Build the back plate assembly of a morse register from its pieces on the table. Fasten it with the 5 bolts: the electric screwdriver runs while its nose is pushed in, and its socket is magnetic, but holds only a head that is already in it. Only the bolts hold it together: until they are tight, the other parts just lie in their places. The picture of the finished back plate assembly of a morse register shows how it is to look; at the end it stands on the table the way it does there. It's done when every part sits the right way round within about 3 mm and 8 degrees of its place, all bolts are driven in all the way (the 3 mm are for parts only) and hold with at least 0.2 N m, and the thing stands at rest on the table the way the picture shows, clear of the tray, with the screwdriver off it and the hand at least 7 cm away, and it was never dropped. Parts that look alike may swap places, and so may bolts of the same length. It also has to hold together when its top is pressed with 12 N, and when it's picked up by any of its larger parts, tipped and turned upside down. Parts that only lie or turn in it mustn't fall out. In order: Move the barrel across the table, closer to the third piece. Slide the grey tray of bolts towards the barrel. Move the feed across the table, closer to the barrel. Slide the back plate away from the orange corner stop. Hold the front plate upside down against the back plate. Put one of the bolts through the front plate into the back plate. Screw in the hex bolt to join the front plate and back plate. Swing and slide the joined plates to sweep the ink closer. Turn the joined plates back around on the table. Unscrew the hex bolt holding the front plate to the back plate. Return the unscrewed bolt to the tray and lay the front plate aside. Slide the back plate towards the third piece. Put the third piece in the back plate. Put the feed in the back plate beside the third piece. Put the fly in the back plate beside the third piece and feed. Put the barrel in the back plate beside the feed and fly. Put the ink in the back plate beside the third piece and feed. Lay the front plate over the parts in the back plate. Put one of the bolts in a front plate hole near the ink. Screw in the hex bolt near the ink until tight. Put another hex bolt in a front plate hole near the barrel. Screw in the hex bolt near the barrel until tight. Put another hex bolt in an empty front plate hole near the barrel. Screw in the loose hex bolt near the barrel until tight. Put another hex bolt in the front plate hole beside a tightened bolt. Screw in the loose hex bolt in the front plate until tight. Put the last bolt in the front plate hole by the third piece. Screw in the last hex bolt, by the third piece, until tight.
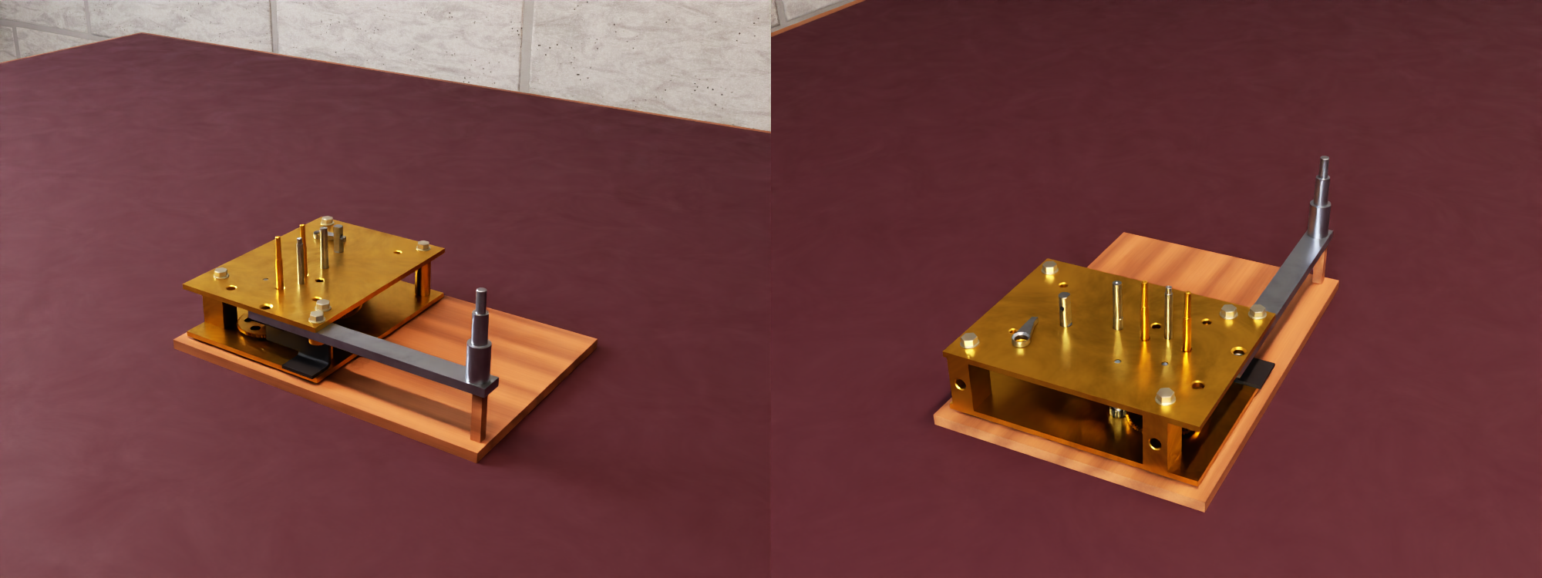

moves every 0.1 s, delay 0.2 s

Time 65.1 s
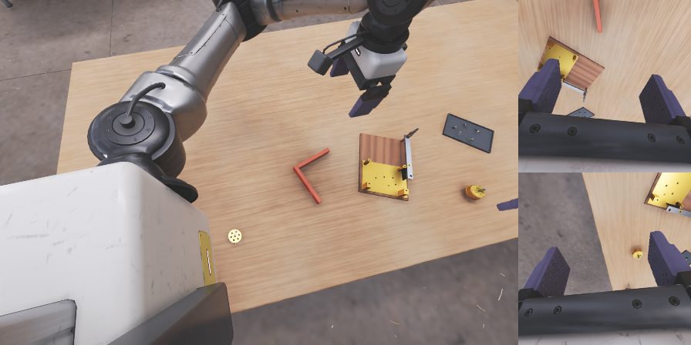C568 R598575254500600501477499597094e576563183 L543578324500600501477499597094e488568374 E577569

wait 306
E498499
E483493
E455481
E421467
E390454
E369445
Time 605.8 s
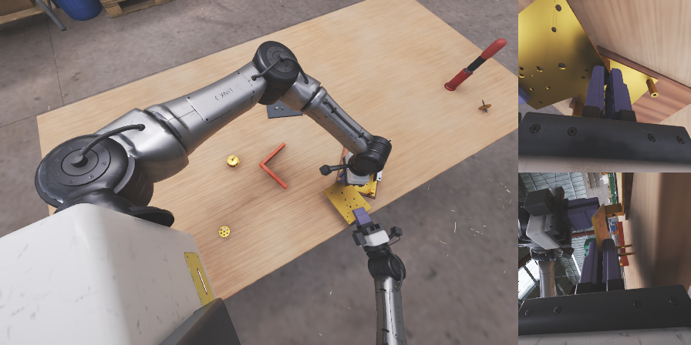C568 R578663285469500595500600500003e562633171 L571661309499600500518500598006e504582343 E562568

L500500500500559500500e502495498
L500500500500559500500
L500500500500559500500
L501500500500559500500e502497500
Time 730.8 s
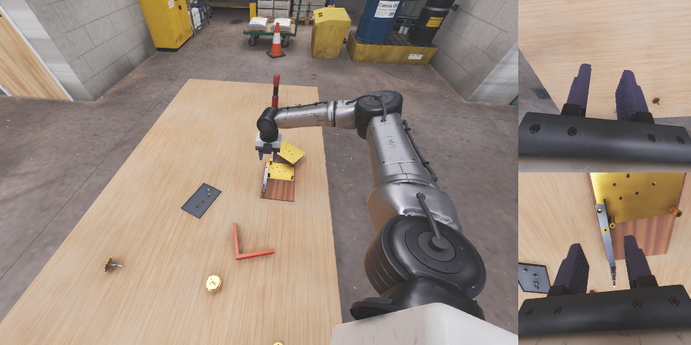C550 R507648397501600502599499487044e574573361 L405610203500600500540500592032e417553124 E435550

R497491482521500497500 L501456499
R496495480525500496500 L501453500e506479500
R496497480526499496500 L501458501
R497498480527499497500 L501468501
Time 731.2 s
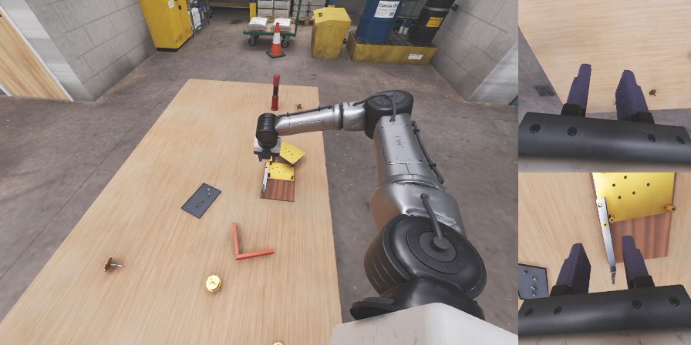C550 R506644390504596527599499487040e578572359 L405594203500600500540500592032e418548123 E435550

R498498480527500497500 L501481501
R498497480527500496500e479504506 L501492500
R497497480527500496500
R496497480526500497500
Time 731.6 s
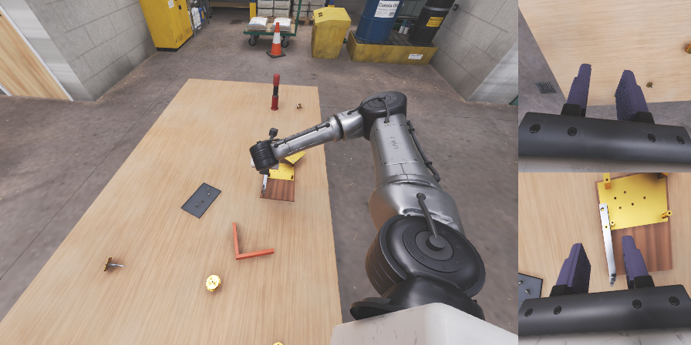C550 R505642381509578562599499487040e576574360 L406582204500600500540500592032e420541124 E435550

R496502479523500497500
R497509481518500498500
R498518484512500498500
R498527486
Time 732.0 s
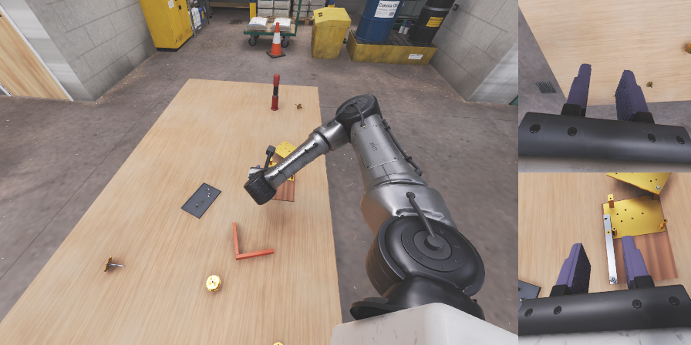C550 R503642373511551586599500487040e564578362 L406582204500600500540500592032e420541124 E435550

R498529488
R499524491500501500500
R500516495
R500507498
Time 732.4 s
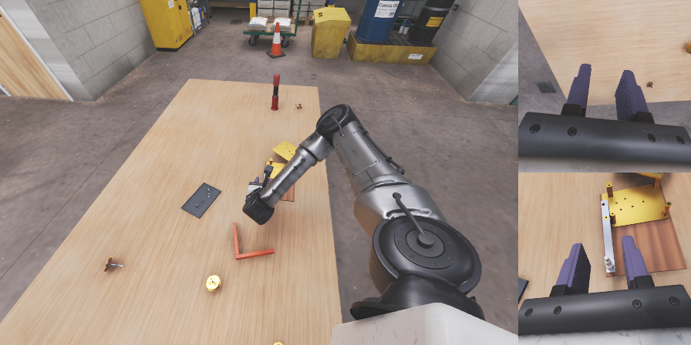C550 R503653367512544589599500487040e553585362 L406582204500600500540500592032e420541124 E435550

hold
R500500500
hold
hold
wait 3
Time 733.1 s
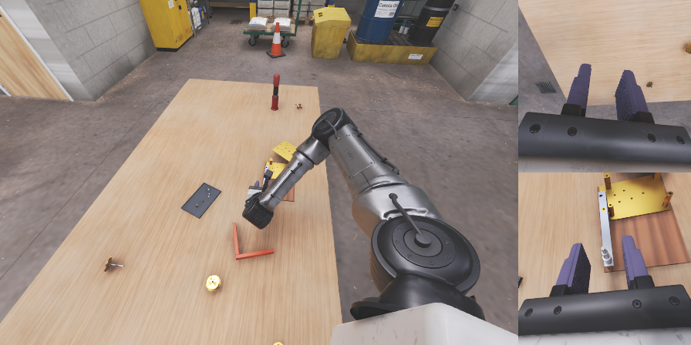C550 R503656366513544589599500486040e551587362 L406582204500600500540500592032e420541124 E435550

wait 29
R500501500500500500486
R500507500
R500514500
R500517501
R501517503
R501514506
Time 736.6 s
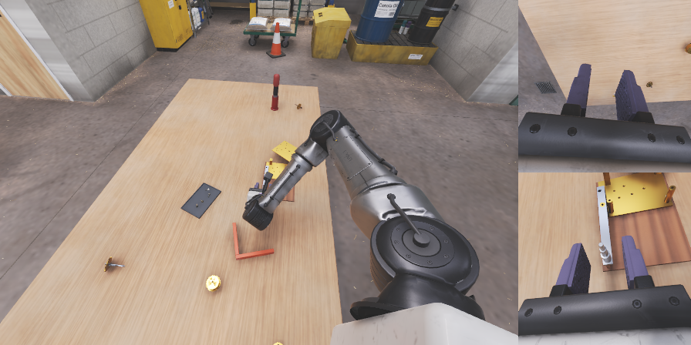C550 R503660366513544589599500486036e550589362 L406582204500600500540500592032e420541124 E435550

R501510508
R500507509e498498500
R500506510
R501505511
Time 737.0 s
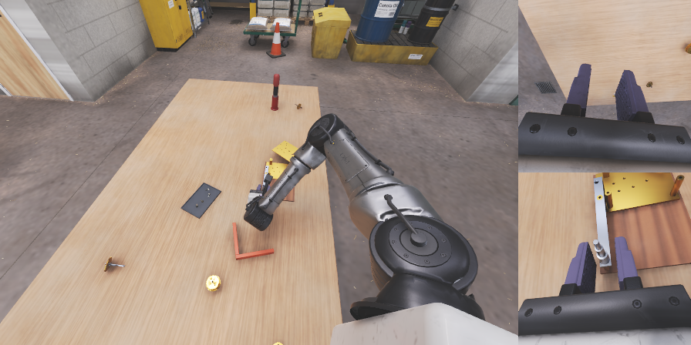C550 R503665369513544589599500486026e548591361 L406582204500600500540500592032e420541124 E435550

R503506511
R503506511
R501505510
R500502506
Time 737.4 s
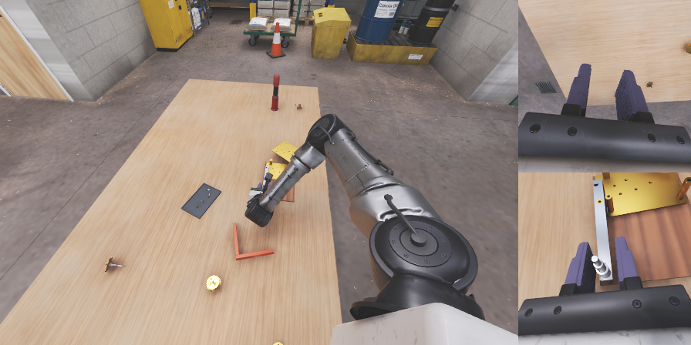C550 R504669374513544589599500486026e549591361 L406583204500600500540500592032e420542124 E435550

hold
R500500500
R500500500500500500474
hold
hold
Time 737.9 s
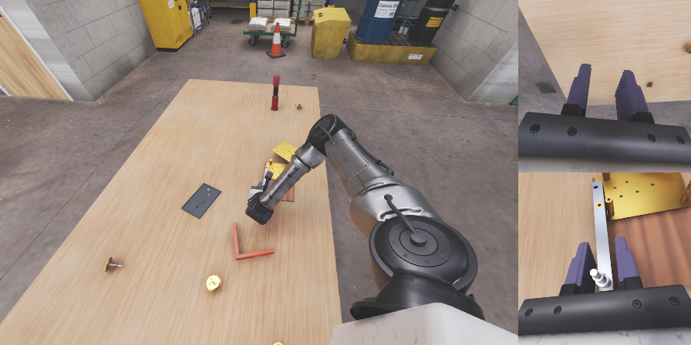C550 R504669376513544589599500486026e549591361 L406583204500600500540500592032e420542124 E435550

hold
hold
hold
hold
hold
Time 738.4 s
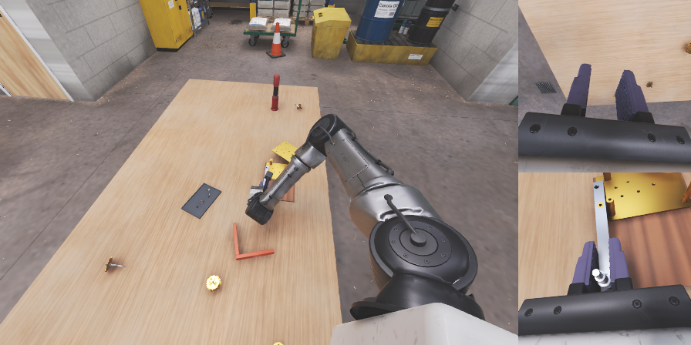C550 R504669376512544589599500486014e549591361 L406583204500600500540500592032e420542124 E435550

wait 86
R501500501
R504500506
R507500513
R511500522500500499500
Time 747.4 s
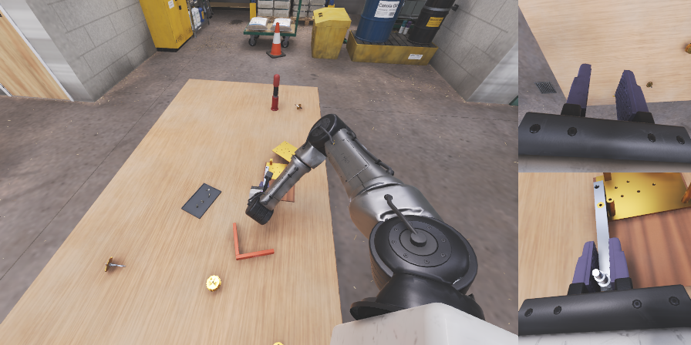C550 R504669376512544589599500486014e549591361 L406583204500600500540500592032e420542124 E435550

R513499528
R513499528
R512499525
R511499524
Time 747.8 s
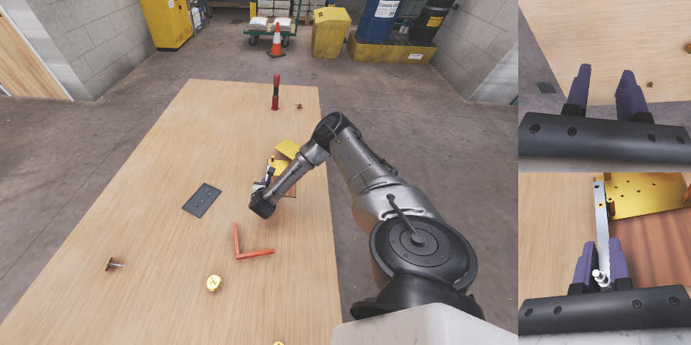C550 R506669382512544589599500487014e553589362 L406583203500600500540500592032e420542124 E435550

R512499525
R512499526501500500500
R511499526
R510499526
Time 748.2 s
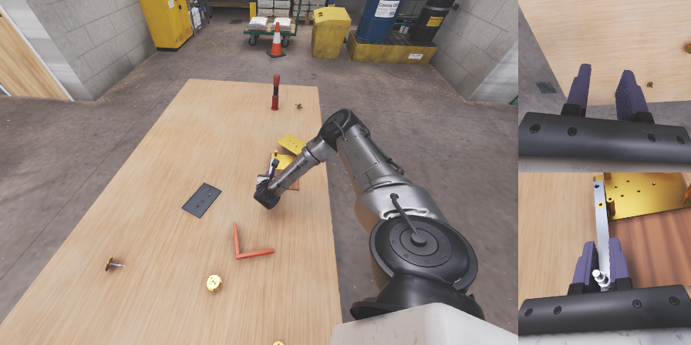C550 R511669391512544589599500487014e558587362 L406583203500600500540500592032e420542124 E435550

R510499526
R512498527
R513498527
R512498526e503496501
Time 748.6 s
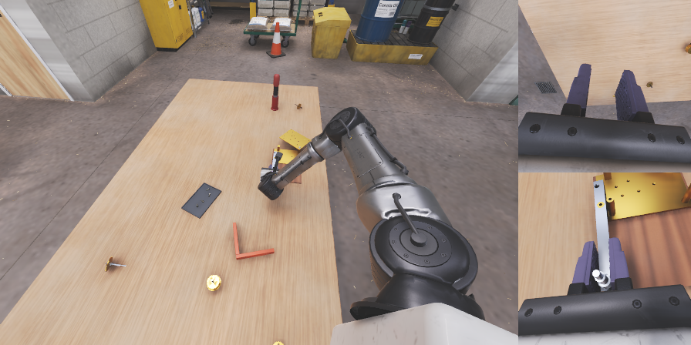C550 R514669401512545589599500487014e561586362 L406583203500600500540500592032e420542124 E435550

R510498525
R509498525
R511498526
R512498526
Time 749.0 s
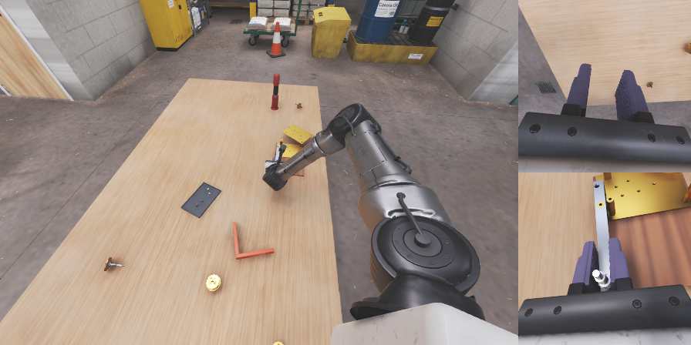C550 R519668410512545589599500487014e563584362 L406582203500600500540500592032e420541124 E435550

R512498526
R511498525
R510498524
R509498522
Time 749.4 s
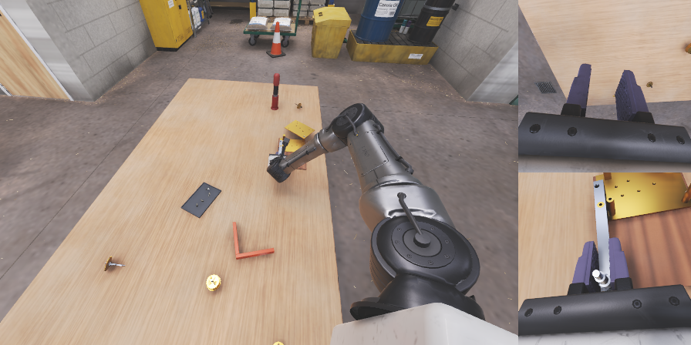C550 R523668420512545589599500487014e565584362 L406582203500600500540500592032e420541124 E435550

R508498519
R505498513
hold
hold
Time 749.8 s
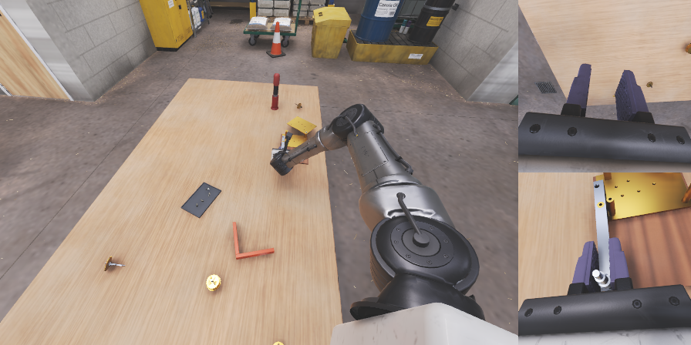C550 R526668429512545589599500487014e565584362 L406582203500600500540500592032e420541124 E435550

R501499502
hold
hold
hold
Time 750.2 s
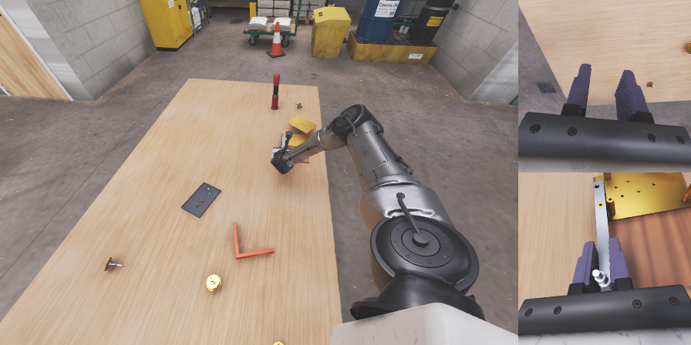C550 R527668430512544589599500486014e564584362 L406582203500600500540500592032e420541124 E435550

R501498502 L500502501
L500506501
Re505503500 L501510501
R501498502e509506500 L501514501
Re513509499 L501516501
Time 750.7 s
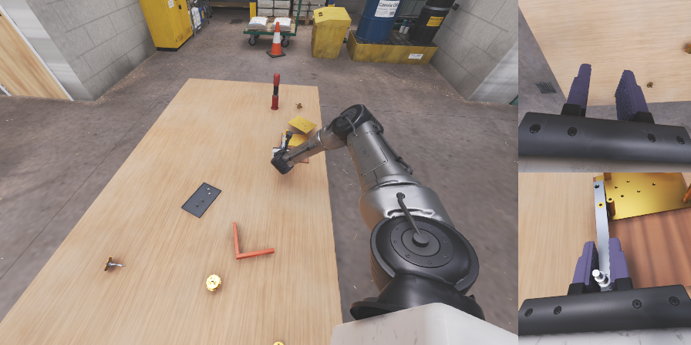C550 R527668430512545589599500487014e565584362 L406583203500600500540500592032e420542124 E435550

Re514509498 L500517501
Re514511498 L500519500e501518499
Re513511498 L500520500e501520499
Re513512498 L501519501
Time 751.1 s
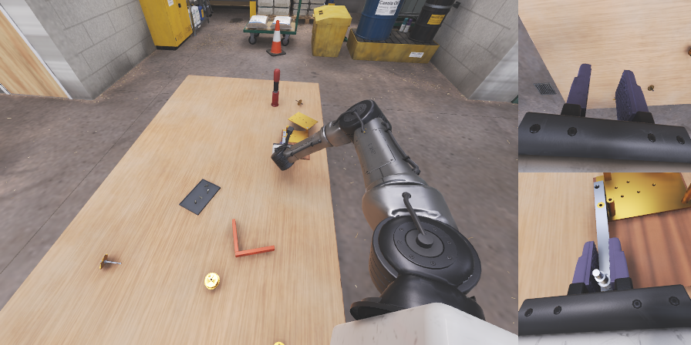C550 R527661430512544589599499487014e569581361 L406583204500600500540500592032e420542124 E435550

Re512511498 L500517501
Re510510498 L500514501
R500499502 L500511501
Re504505499 L500508501
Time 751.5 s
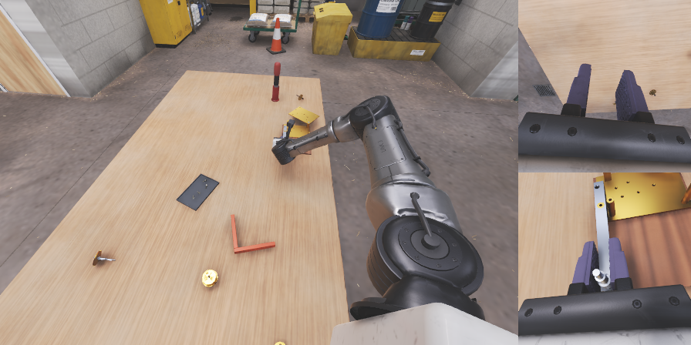C550 R527653430512544589599499487014e574577360 L406582204500600500540500592032e420541124 E435550

hold
hold
hold
hold
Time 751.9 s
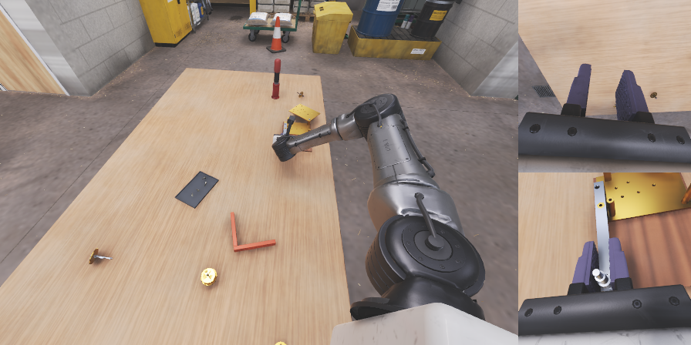C550 R527649430512544589599500486014e576576360 L406582204500600500540500592032e420541124 E435550

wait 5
R501499502
R503500507
R506500514
R509500520
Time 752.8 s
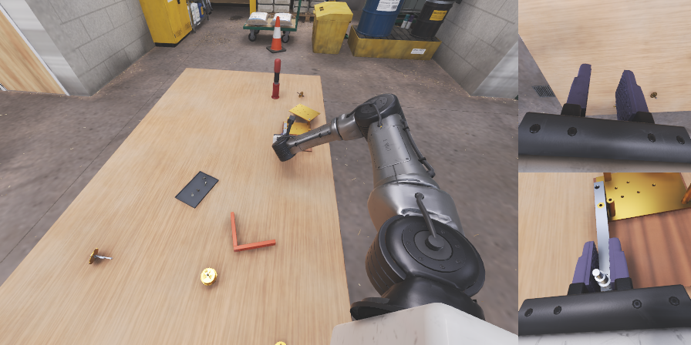C550 R527649430512544589599500486014e576576360 L406582204500600500540500592032e420541124 E435550

R510500523
R511499524 L501500501
R511499524
R510499522
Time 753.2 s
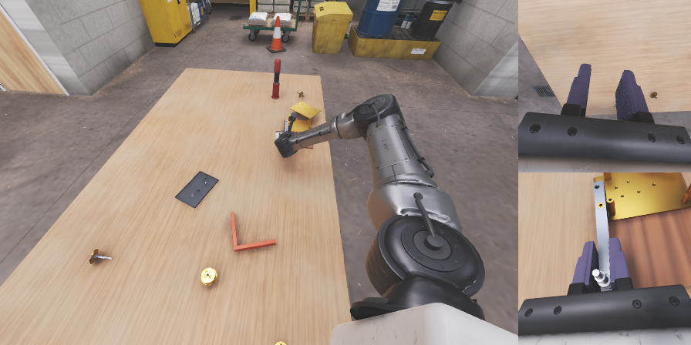C550 R529649436512544589599500487014e575576360 L406582204500600500540500592032e420541124 E435550

R508499518
R505499512
hold
hold
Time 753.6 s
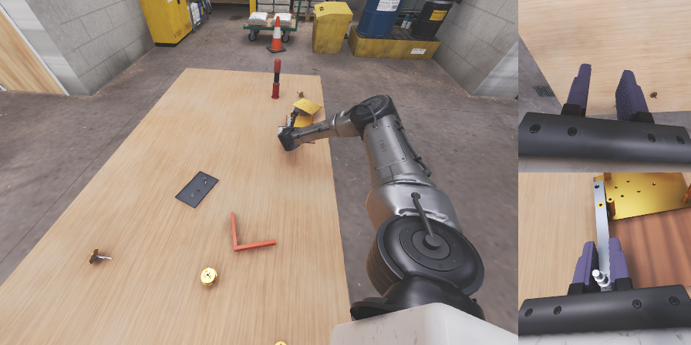C550 R533649445512544589599500487014e574577361 L406582203500600500540500592032e420541124 E435550

hold
hold
hold
hold
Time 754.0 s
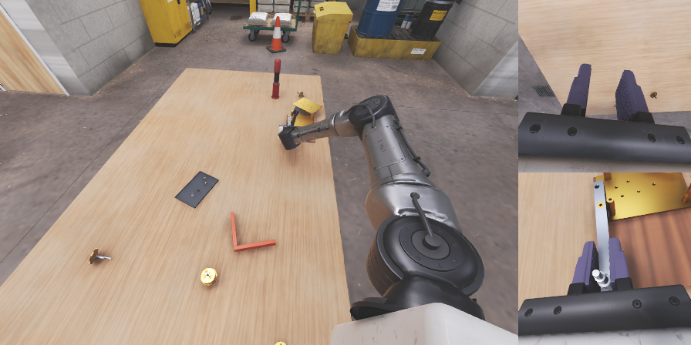C550 R533649446512544589599500487014e573577361 L406582203500600500540500592032e420541124 E435550

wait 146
R502499505
R504499511
R507499517
R508498519
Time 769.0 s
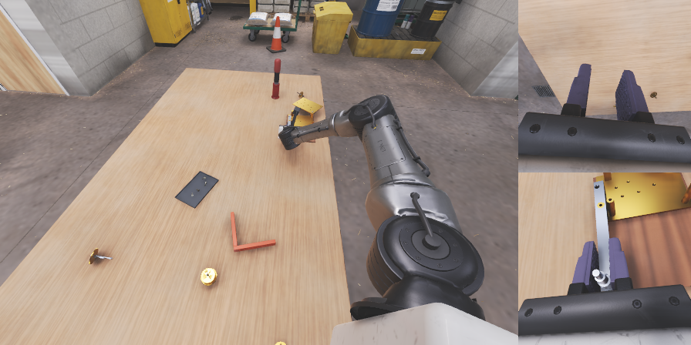C550 R534649446512544589599500487014e573577361 L406582203500600500540500592032e420541124 E435550

R508498519
R507498518501499500500
R507499518
R507499518
